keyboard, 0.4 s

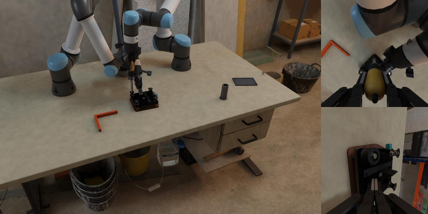R -112 895 1406, 24 69 -68, 23 -72 -65, 0. L -158 717 1387, -6 100 5, 44 -2 90, 34. Camera 1715, 1 59 81, 100 -1 0

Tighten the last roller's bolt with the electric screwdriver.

L> a1 f1 x10
